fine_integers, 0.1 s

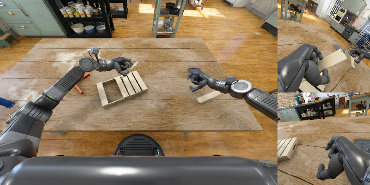R 454 -301 867, 7 75 -66, 99 1 12, 30, tips 16 16 107, 16 78 108, 6 44 74, -10 40 66, -21 39 60. L 490 42 940, -31 -84 -44, -93 36 -2, 19, tips 16 -23 107, 17 -69 108, 6 -45 63, -10 -43 56, -22 -42 51. Base. Head 0 53. Camera 104 -1 1321, 53 0 -85, 0 -100 0
45407,-30143,86724,-16871,-18027,-8870,2968,1552,1596,10687,1599,7762,10777,613,4365,7432,-1039,4049,6613,-2146,3863,5969,49028,4230,93955,11907,-17535,7638,1928,1575,-2304,10677,1689,-6936,10794,610,-4528,6257,-1007,-4261,5590,-2165,-4185,5107,0,0,0,12,9308

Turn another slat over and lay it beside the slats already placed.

44091,-34502,84535,-17340,-19812,-8092,2952,1568,1583,10732,1569,7831,10743,614,4379,7388,-1044,4040,6538,-2136,3887,5983,48652,5042,93112,11362,-19244,7210,451,1674,-3004,10379,1799,-6091,10483,613,-4451,6321,-1018,-4284,5552,-2106,-4104,5166,1,-3,0,14,9308
